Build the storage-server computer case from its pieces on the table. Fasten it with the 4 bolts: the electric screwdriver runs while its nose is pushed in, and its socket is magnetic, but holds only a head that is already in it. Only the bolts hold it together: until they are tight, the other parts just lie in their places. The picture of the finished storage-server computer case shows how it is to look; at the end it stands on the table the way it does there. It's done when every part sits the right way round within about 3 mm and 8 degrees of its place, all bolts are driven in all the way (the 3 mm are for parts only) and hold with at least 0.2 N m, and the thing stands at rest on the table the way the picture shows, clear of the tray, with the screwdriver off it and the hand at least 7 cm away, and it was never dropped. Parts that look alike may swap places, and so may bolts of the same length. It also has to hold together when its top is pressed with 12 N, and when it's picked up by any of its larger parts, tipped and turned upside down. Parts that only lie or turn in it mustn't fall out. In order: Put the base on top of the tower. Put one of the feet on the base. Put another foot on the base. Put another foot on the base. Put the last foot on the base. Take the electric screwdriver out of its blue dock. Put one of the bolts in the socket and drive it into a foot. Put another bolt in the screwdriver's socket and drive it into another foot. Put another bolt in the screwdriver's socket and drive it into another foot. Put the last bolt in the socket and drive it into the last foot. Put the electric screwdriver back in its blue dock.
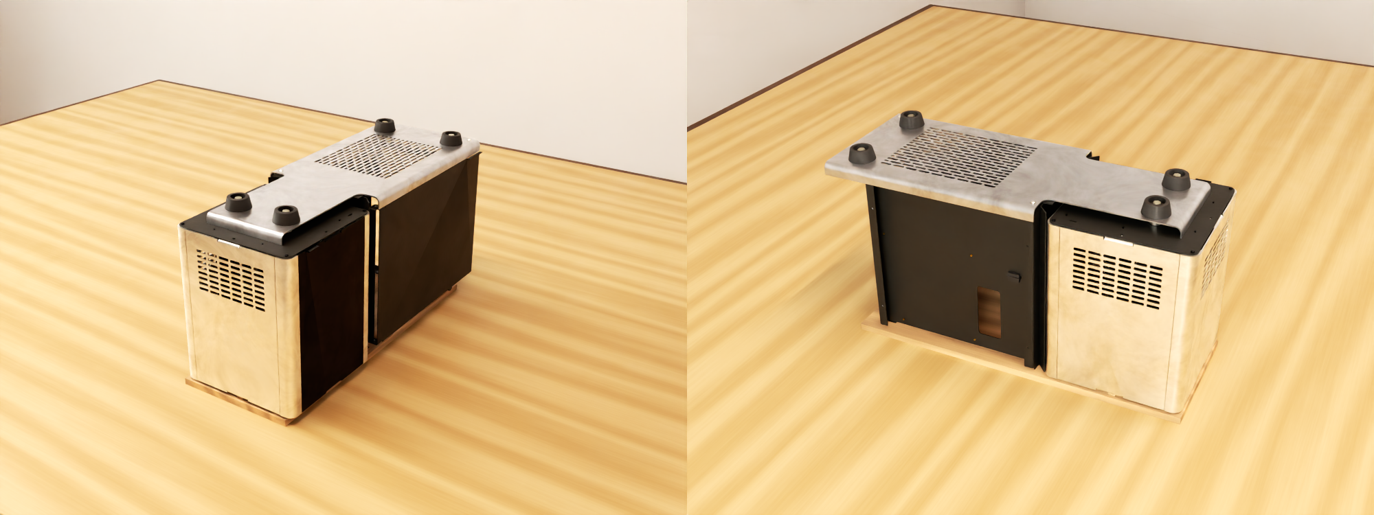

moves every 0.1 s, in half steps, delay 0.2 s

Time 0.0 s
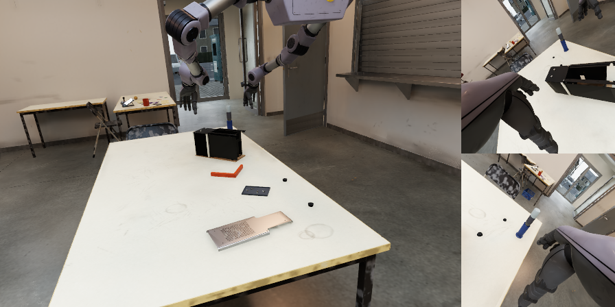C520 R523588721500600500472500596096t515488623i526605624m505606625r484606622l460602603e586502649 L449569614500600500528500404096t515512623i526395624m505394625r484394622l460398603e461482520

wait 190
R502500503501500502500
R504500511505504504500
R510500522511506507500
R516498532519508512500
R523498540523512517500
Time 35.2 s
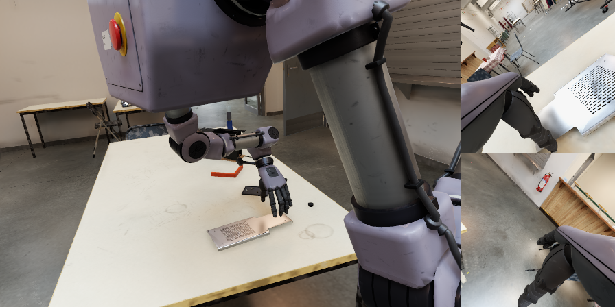C520 R627573358500600500584500554096t515488623i526605624m505606625r484606622l460602603e545564309 L525633477501600500466500594096t515509624i526398626m505398625r484397622l462404606e467563446

hold
hold
hold
hold
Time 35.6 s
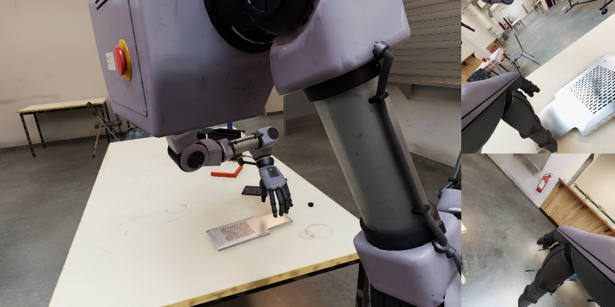C520 R627573358501600500584499554096t515488623i526605624m505606625r484606622l460602603e548569309 L526633477500600500466501594096t515509624i526398626m505398625r484397622l462404606e465569447

hold
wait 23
Lt500498500m500501500r500501500l500499500
L497506499t500495500i500503500m500505500r500505500l500499500
L495514499500498500500l500500501
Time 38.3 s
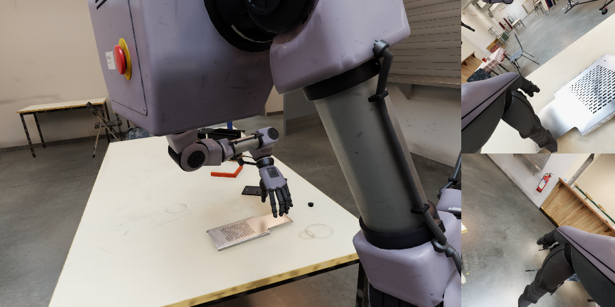C520 R627573358501600500584499554096t515488623i526605624m505606625r484606622l460602603e548569309 L526634477500600499466501594096t515509624i526398626m505398625r484397622l462404606e465569447

L492526498500496500500i500503500
L491536496500494500500t500496501i500501500
L491540496500494500500t500499500i500502500
L493540495500494500500l500501501
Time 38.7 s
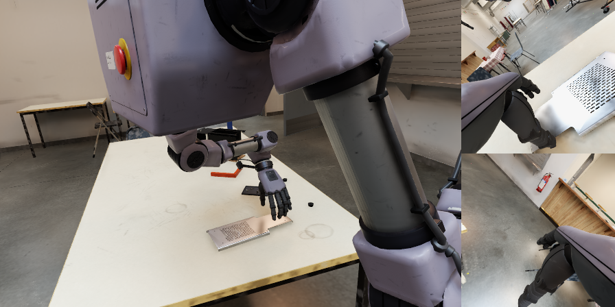C520 R627573358501600500584499554096t515488623i526605624m505606625r484606622l460602603e548569309 L525638477500600499464501593087t515504624i525402626m505402625r485402622l462405606e465569446

L496534498500494500500t500502500
L499524498t500501500l500500501
L500512500l500499500
hold
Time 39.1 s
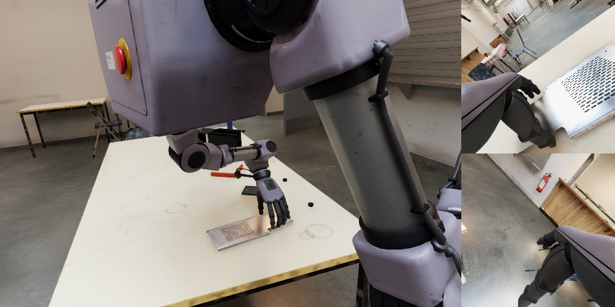C520 R627573358501600500584499554096t515488623i526605624m505606625r484606622l460602603e548569309 L523645476500600499460501592086t515504624i525403626m505402625r485402622l462405607e466569446

hold
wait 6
L500502500
L501504502
L503506501
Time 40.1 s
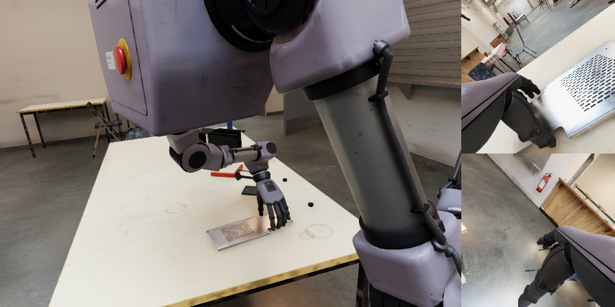C520 R627573358501600500584499554096t515488623i526605624m505606625r484606622l460602603e548569309 L523646476500600499460501592086t515503624i525403626m505402625r485402622l462404606e466569446

L503506501
L502506499
L500506500
L500506500
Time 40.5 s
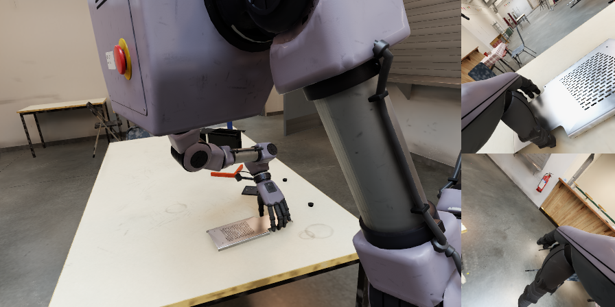C520 R627573358501600500584499554096t515488623i526605624m505606625r484606622l460602603e548569309 L524647476500600499460501592086t515503624i525403626m505402625r485402622l462404606e468569446

L500500500
hold
hold
hold
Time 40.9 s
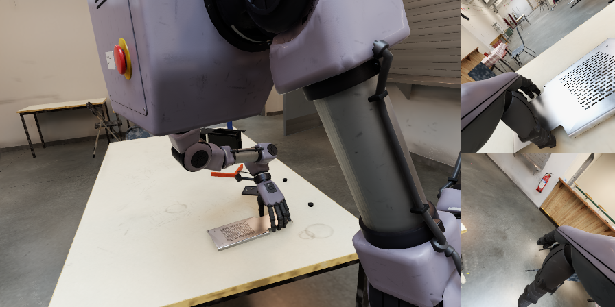C520 R627573358501600500584499554096t515488623i526605624m505606625r484606622l460602603e548569309 L524648476500600499460501592086t515503624i525403626m505402625r485402622l462404606e468569446

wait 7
Lt500499500m500502500r500501500l500499500
Lt500495500i500504500m500505500r500505500l500502501
Lt500492500i499507500m500509500r501508500l501505502
Lt500490500i499509500m500511500r501510500l502507503
Lt499500500i500505500m500506500r500505500l502508502
Lt500496500i500499500m500499500r500501500l501503501
Lt500490501i500499500
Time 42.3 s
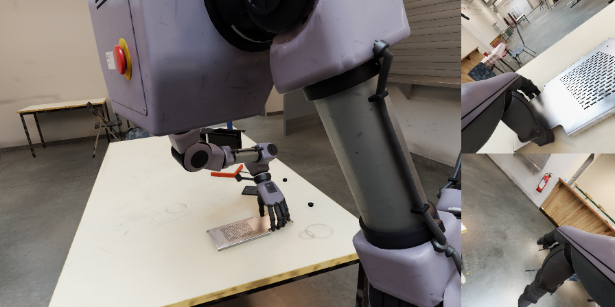C520 R627573358501600500584499554096t515488623i526605624m505606625r484606622l460602603e548569309 L524648476500600499460501592073t515498624i524410626m505409625r485409622l463409608e468569446

Lt501486500i500501500m500499500
Li500503500m500501500
Li500506500m500505500r500502500l500502500
Lt500489500i499508500m500506500l501503500
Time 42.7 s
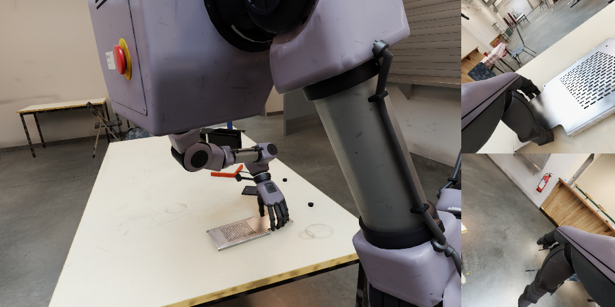C520 R627573358501600500584499554096t515488623i526605624m505606625r484606622l460602603e548569309 L524648476500600499460501592073t515496625i525409626m505408625r485408622l463412609e468569446

hold
Li500506500r500503500
Lt501488500m500503500
Lt501487500i500507500m500503500r500503500l500502500
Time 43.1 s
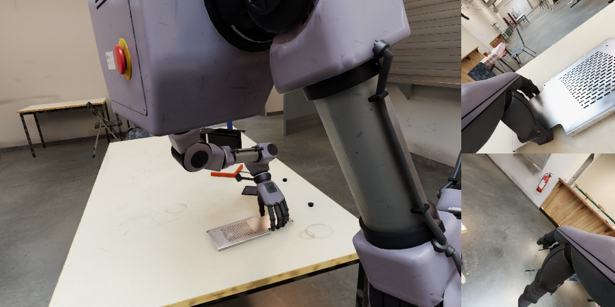C520 R627573358501600500584499554096t515488623i526605624m505606625r484606622l460602603e548569309 L524648476500600499460501592070t515495624i524410625m505410625r485408621l464415609e468569446

Ll501503500
Lr500503500
L498498501
L498494501r500503500
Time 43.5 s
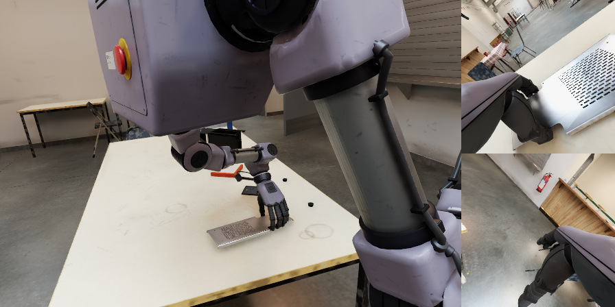C520 R627573358501600500584499554096t515488623i526605624m505606625r484606622l460602603e548569309 L524648476500600500460501592067t515494624i524411625m505413625r485410621l464416609e468569446

L500488500i500507501
L503480498
L503474498
L500470500498500501500
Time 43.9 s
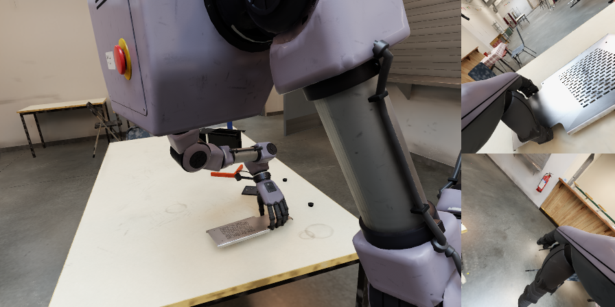C520 R627573358501600500584499554096t515488623i526605624m505606625r484606622l460602603e548569309 L523647476500600500460501592066t515494624i524411625m505414625r485411621l464416609e467569446

L498470501
L498472501
L500480500
hold
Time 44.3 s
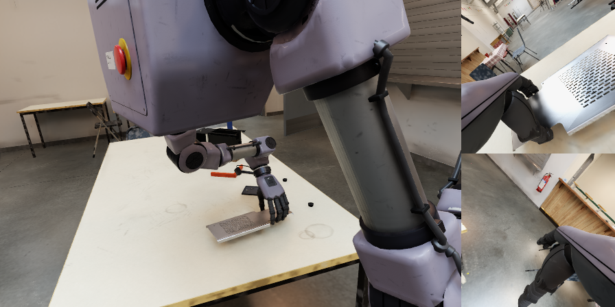C520 R627573358501600500584499554096t515488623i526605624m505606625r484606622l460602603e548569309 L524641476500600499460501592067t515494624i524411626m505414625r485411621l464416609e464569446

Ll500501500
hold
hold
hold
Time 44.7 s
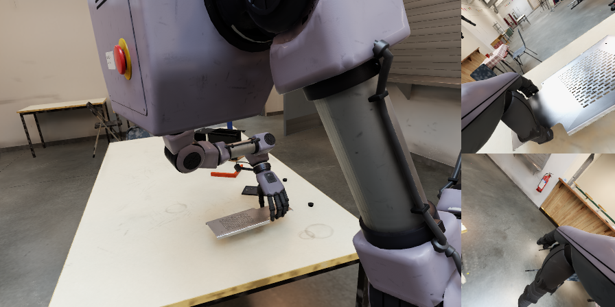C520 R627573358501600500584499554096t515488623i526605624m505606625r484606622l460602603e548569309 L524638476500600499460501592067t515494624i524411626m505414625r485411621l464416609e463569446

Ll500501501
Ll500501501
Ll500502500
Li500507500l499500500
Li500507500l499500500
Li500507500l499502500
